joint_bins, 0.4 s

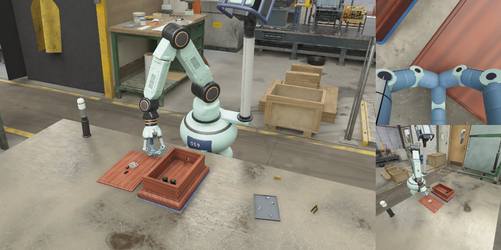R joints 33 19 136 71 26 -18, 317 -128 19, 26 22 -94, 17 -97 -17, 0, tips 0 -8 132, 7 4 132, -7 4 133. Torso joints 180. Base. Camera 1561 565 907, -82 -34 -45, -39 92 2

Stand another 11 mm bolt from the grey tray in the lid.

129 129 126 125 129 130 0 128 128 128 128 128 128 128 128 128 128 128 128 128
